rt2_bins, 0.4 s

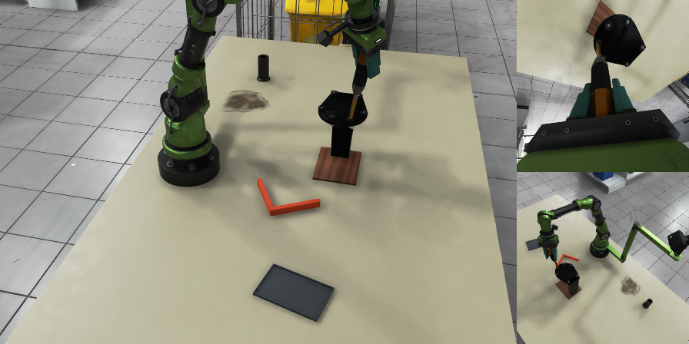R 451 26 349, 17 33 -93, -68 72 13, 35. Camera 465 -1109 898, -19 77 -61, 97 23 -1

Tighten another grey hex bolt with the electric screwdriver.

0 128 128 126 128 128 128 251
